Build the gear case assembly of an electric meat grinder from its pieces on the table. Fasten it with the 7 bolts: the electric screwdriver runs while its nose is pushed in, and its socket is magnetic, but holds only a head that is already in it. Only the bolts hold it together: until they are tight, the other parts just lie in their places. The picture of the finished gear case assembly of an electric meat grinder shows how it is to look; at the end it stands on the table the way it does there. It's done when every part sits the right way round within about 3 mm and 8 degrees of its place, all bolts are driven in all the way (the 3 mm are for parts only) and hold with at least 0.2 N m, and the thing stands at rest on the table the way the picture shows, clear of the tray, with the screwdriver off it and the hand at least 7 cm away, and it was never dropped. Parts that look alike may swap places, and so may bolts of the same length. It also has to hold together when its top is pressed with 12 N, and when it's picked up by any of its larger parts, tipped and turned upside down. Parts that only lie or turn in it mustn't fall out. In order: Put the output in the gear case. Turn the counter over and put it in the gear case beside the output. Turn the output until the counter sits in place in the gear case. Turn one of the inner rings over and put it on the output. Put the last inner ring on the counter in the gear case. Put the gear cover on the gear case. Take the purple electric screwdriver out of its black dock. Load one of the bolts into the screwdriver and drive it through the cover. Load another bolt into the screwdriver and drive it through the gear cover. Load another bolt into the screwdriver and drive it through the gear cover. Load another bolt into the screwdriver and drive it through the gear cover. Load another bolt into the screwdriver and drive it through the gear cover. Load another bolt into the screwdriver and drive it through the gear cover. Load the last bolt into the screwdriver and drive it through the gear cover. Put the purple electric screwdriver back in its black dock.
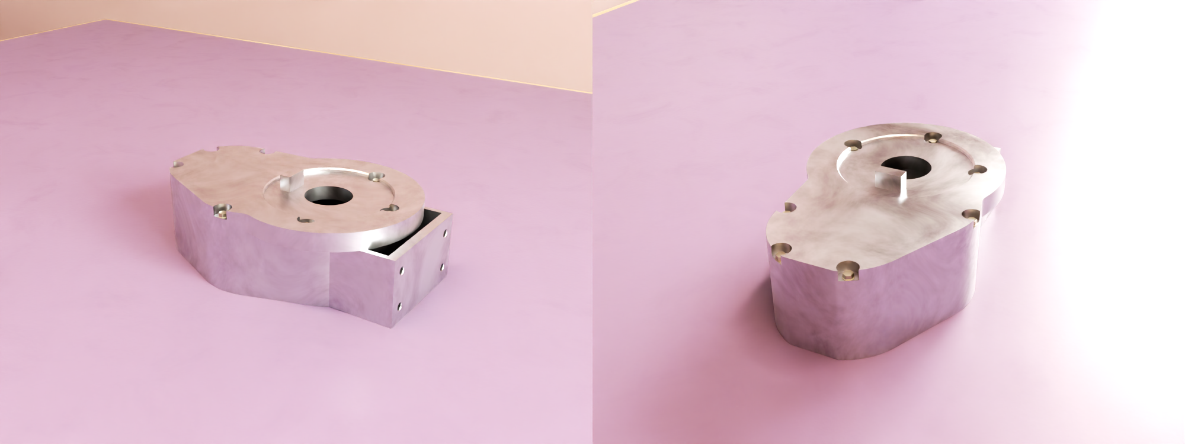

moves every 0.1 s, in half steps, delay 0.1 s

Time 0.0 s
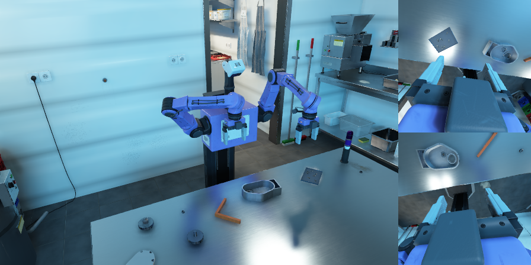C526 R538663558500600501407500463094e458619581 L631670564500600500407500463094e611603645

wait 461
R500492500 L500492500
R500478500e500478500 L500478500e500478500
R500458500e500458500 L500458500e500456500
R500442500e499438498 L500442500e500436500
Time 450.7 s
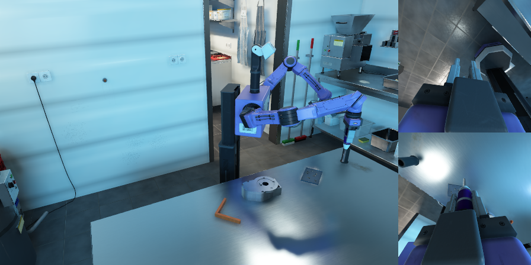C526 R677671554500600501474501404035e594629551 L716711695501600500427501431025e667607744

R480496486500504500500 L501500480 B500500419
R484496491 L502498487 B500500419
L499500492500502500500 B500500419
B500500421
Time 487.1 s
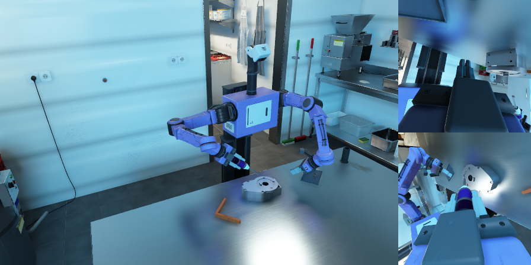C526 R546683538574565518444574463035e460656599 L619724571434566536452500412002e661641621

R594496542 L469498479508406529500
R603496548501498497500 L473498478504412528500
R603498548 L479498478501420525500
R596498546 L486500484501438519500
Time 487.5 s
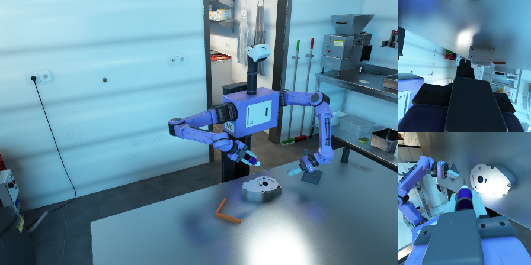C526 R563683545574564519445575463035e463654594 L614724567415552498502500400002e674637629

R583496540 L490498489500456511500
R562496531 L494498496498476505500
R542496521 L497498499499490503500
R521496511
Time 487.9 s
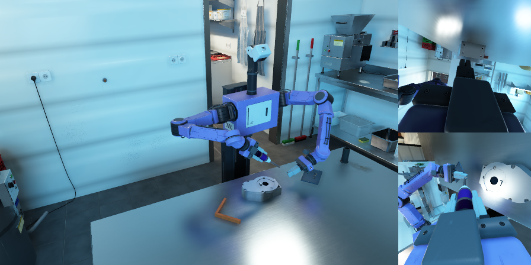C526 R575683551574564519445575463035e466652589 L613723565414548481522500402002e679637633

hold
R503498503
hold
hold
hold
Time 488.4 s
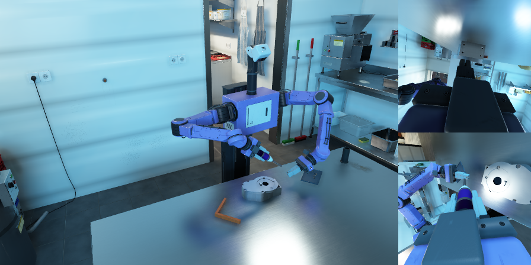C526 R577683551574564519445575463035e467652589 L613724566414548481522501402002e679638633

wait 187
R505498502499502503500
R515498505497504510500
R531500510495506521500
R551500518493512534500e548474444
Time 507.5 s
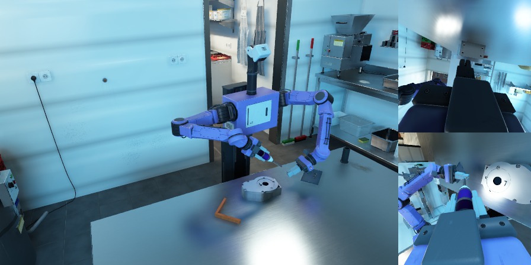C526 R578683552572567518442573463035e468650586 L613724566414548481522500402002e679638633

R572500523492516548500 L500500500e506504504
R589498529490520559500e618434404
R599494532490522565500 L500500500500498500500
R602490533489524568500
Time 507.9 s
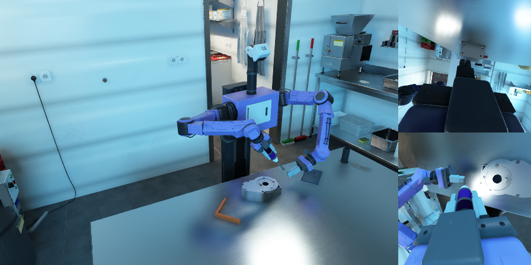C526 R590684556550586509420550466035e486641571 L613724565414548481522501402002e680638633

R595490533492522565500 L501500502
R584490533493520562500
R570492528495518551500
R550494520497514537500
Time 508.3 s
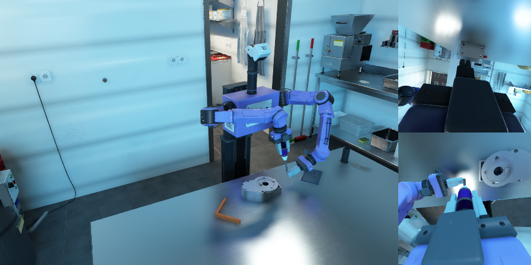C526 R607683561513599502404514476035e519623565 L613724565414548480523501403002e680638633

R530496512499508522500e576480511
R513496506
hold
hold
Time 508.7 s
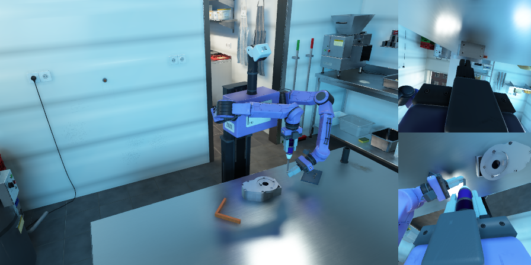C526 R612682563500600501402500481035e528620566 L613724565414548480523500403002e680638633

hold
hold
hold
hold
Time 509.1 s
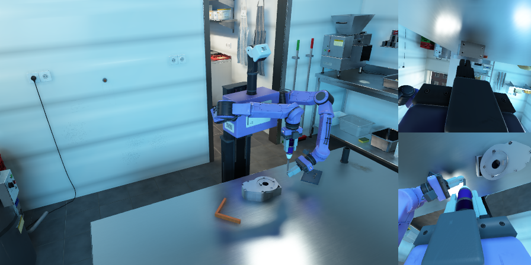C526 R612682563500600501402501481035e528620566 L613724565414548480523500403002e680638633

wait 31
R501500502
R502502506498496501500
R503508508498494501500
R503512509500492500500
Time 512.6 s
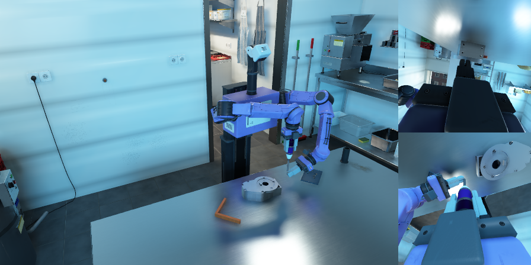C526 R612683564500600500402500479035e529620566 L613724565414548480523500403002e680638633

R503512508500494500500
R501508504 L501498502
R501504502500498500500
R498502501
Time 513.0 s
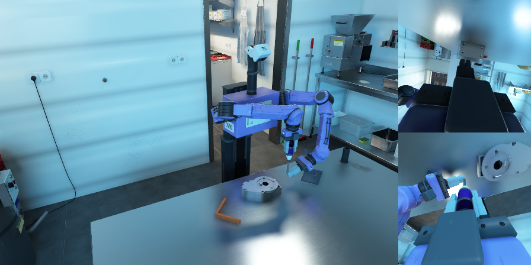C526 R613685565500600501403500477035e529621565 L613723566414548480523500403002e680638633

R498502501
R501500502
R501500502
R499500503
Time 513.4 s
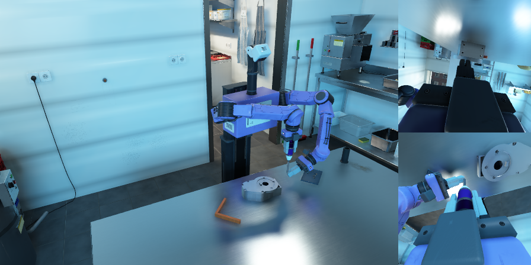C526 R613686565500600501403500476035e529621565 L613724566414548480523501403002e680638633

hold
R496500499
R497500499500502500500
R499500498500504500500
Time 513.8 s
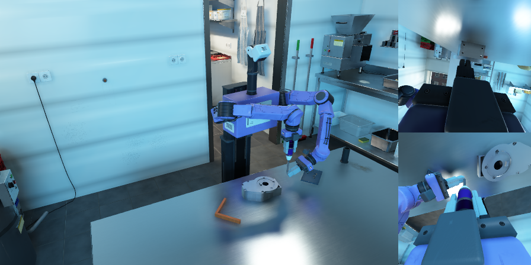C526 R612686565501600501403501476035e529621565 L613724566414548480523500403002e680638633

R501500497501506502500 L500498500
R503500501
R501502502498498501500
R499502503498492501500
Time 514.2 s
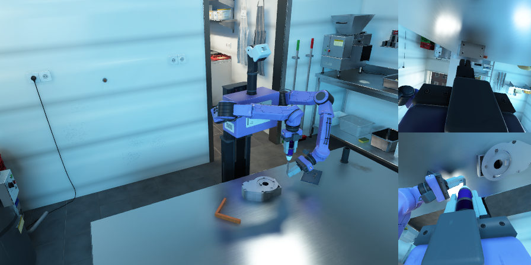C526 R613686565500600501402500478035e529621566 L613724566414548480523500403002e680638633

R499500503500490500500
R498500501500492500500
R498500501500498500500
R500498500500504500500
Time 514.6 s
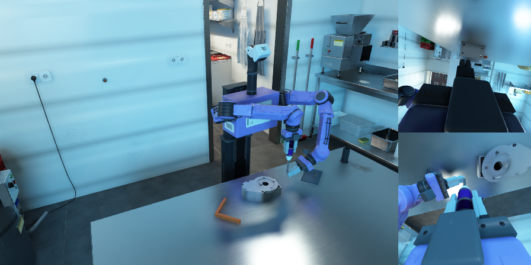C526 R612686565500600501403500474035e529621565 L613724566415548480523500403002e680638633

hold
hold
hold
hold
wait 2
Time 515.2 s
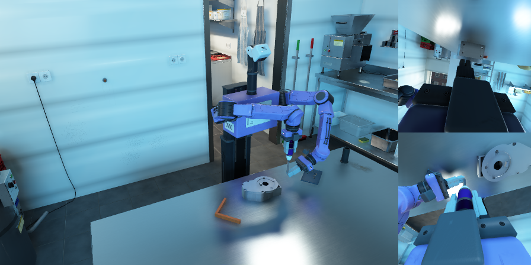C526 R613686565500600501403500476035e529621566 L613724566414548480523500403002e680638633

hold
hold
R499498503
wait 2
R498498501
hold
R500500500
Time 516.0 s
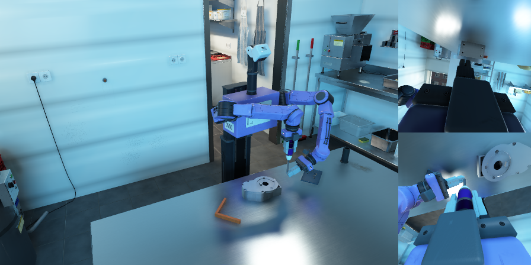C526 R612686565500600501403500476035e529621566 L613724566414548480523500403002e680638633

R502500499
R503500501500504500500e504506499
R501500504500506500500
hold
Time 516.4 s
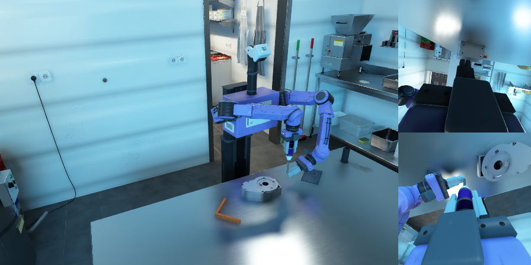C526 R613686565500600501403500478035e529621566 L613724566414548480523500403002e680638633

R497500503
R498498501500496500500
R497496499500490500500
R499496498501490502500
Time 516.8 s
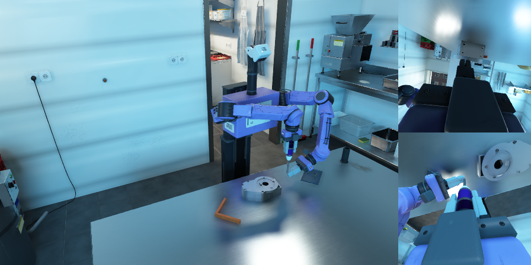C526 R612686565500600501403500476035e529622565 L613723566414548480523500403002e680638633

hold
R500496500501500502500
R501496502498504501500
R501496502498506501500
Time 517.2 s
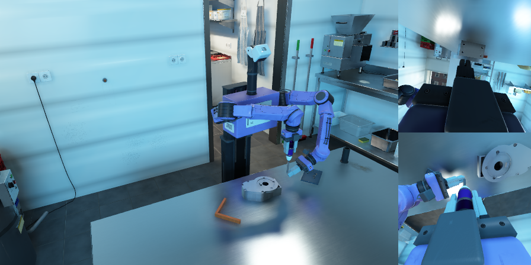C526 R613686565500600501403500475035e529622565 L613723565414548480523500403002e680638633

hold
hold
hold
hold
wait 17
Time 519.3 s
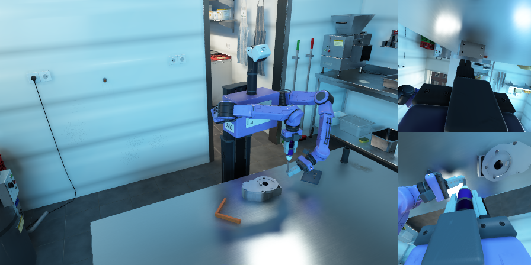C526 R613686565500600501403500477035e529621566 L613723566414548480523500403002e680638633

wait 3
R498498501
hold
hold
L500500500500500500514
L500500500500500500506
R500498500
L507500502
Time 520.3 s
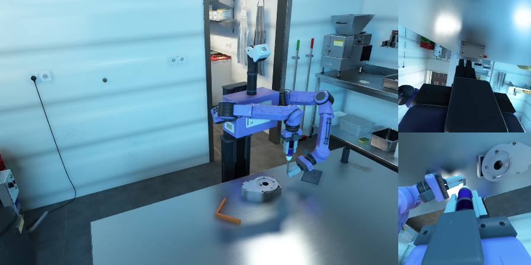C526 R613686565500600500403500477035e529621566 L613724565414548480523501403005e680638633

L517500505499502498504
L534500511499510496500
R498498501 L543500518500520494500
R496496499 L548502525500540487500
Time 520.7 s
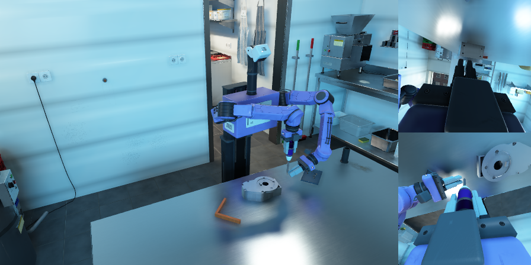C526 R612686565500600500403500477035e529621566 L618724567414549484518500402009e681638634

R487492498 L545502530499558481500
R466490495 L542504534499574473500
R443490489e442504498 L540506534495584470500
R415490482 L540506534493590469500
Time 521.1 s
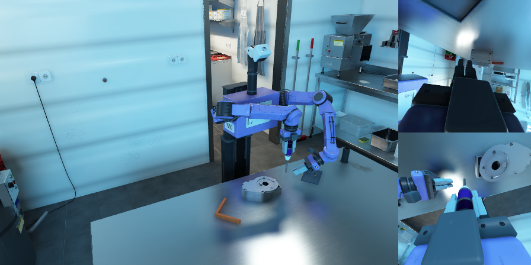C526 R608685564500600500403500476035e524621566 L625724572422560516479498402009e674637629

R396492476 L542506534489594470500
R385494476e387520511 L545506530485594471500
R383496477 L546504528480594473500
R381498477 L546504526477594477500
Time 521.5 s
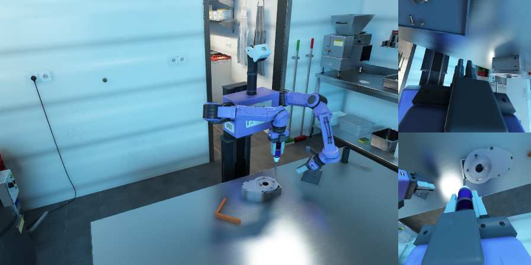C526 R589684560501600500403501476035e506624567 L633725578451574545431499427009e664638623

R381498477 L547502523474594482500
R381498477e392546537 L545502520473594484500
R381500477 L546502515470592488500
R386500478 L545502513469592492500
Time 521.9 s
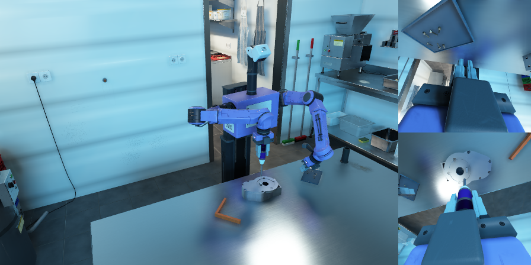C526 R569685556501600500403501476035e487632574 L641726582486586550403499474009e658631623

R392502478 L544500510469592496500
R408506480 L542500510468592501500
R426512484 L539500509470592507500e535448538
R449512489 L538500510470592511500
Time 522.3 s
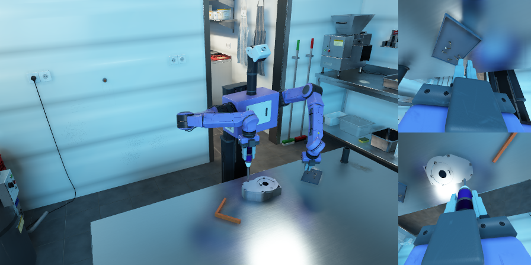C526 R552686552501600500403501476035e474640582 L648727584509594534404499529009e660621628

R469510492 L535500509471592515500
R486506497 L533500509475592518500
L529500511478592521500e583494564
L528500511481592524500
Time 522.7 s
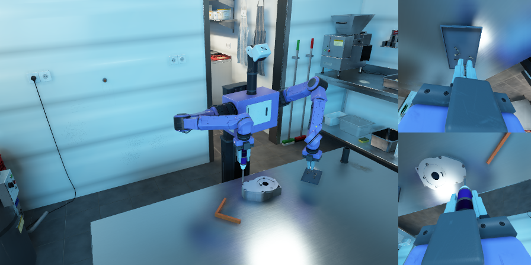C526 R548688551500600500403500476035e471643584 L654727585512599512434499575009e671617637

L526502512482590528500
L524500513488590530500
L523500515492590531500
L521502516496592531500e578564561
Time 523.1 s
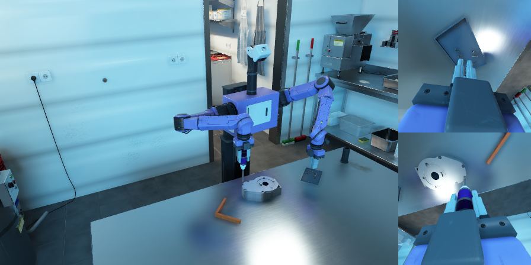C526 R548688551500600500403500476035e471643584 L659727587498600501482499598009e688622648

L516506515498592530500
L511514513503592531500
L507520512507590530500
L502526510512584528500
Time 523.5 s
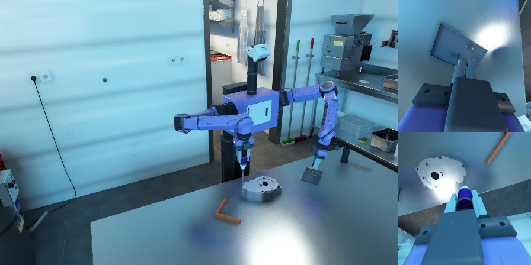C526 R548688551500600500403500476035e471643584 L661729589482598508536500593009e696634654

L499526509513574523500e499556473
L498522507511558517500
L500514506507540512500
hold
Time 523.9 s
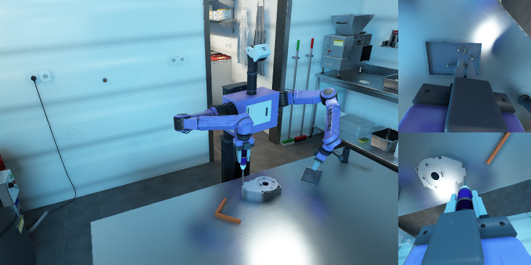C526 R548688551500600500403500476035e471643584 L661733590476595522568500573009e695642650

L501502502
L500500500500502500500
hold
hold
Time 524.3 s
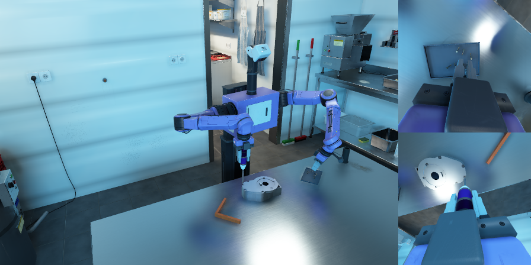C526 R548688551500600500403500476035e471643584 L661733590476594523571500571009e695643649

hold
hold
hold
hold
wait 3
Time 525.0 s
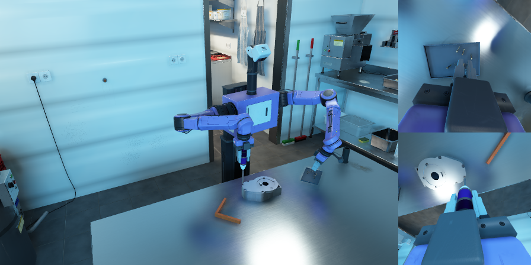C526 R548688551500600500403500476035e471643584 L661733590476594523571500571009e695643649

hold
hold
hold
hold
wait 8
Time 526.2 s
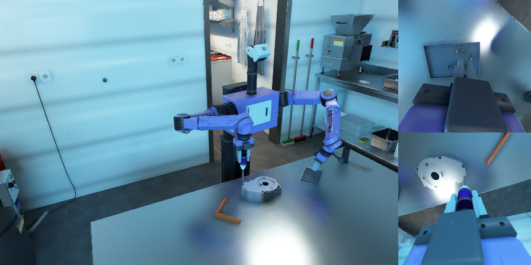C526 R548688551500600500403500476035e471643584 L661733590476594523571500571009e695643649

hold
hold
hold
hold
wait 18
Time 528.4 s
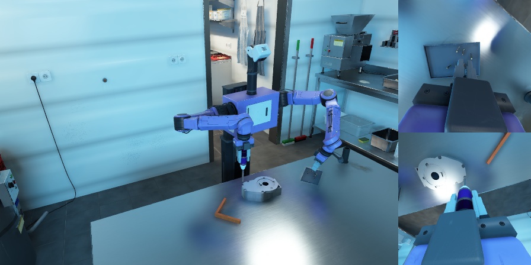C526 R548688551500600500403500476035e471643584 L661733590476594523571500571009e695643649

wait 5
R500500500 L501502502
R499506496 L501508502
R496514495 L501516502
R498516494 L503528501
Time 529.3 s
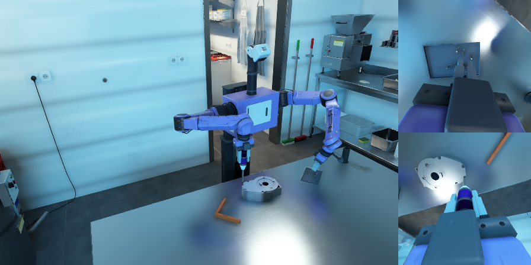C526 R548689551500600500403500476035e471643584 L661734591476594523571500571009e695643649

R499514496 L503534501
R501508497 L500532500500500500500
R502504499 L500524500
L499514503
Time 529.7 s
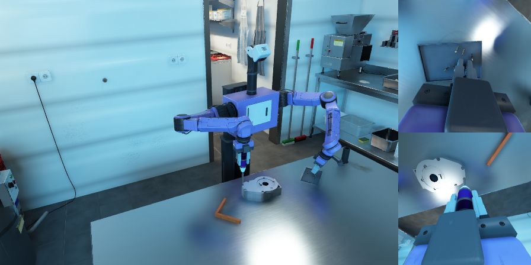C526 R548691550500600500403500476035e471644584 L662740591476594524571500571009e695646647

R501500504 L500506500
R499500504 L500504500
R497500503 L500504500500500500503
R497500499 L500504500500500500503
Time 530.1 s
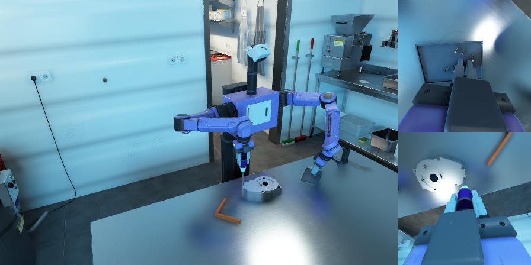C526 R548691550500600500403500476035e471644584 L662740591476594524571500571012e695646647

R499500496 L501504502500500500488
R503500497
hold
R504498501
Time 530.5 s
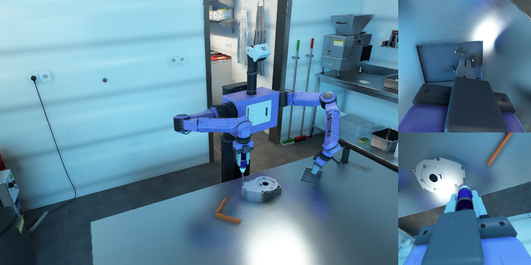C526 R548692550500600501403500476035e471644584 L662740591476594523571500570002e695646647

hold
R501498504
R499498504
R499500503
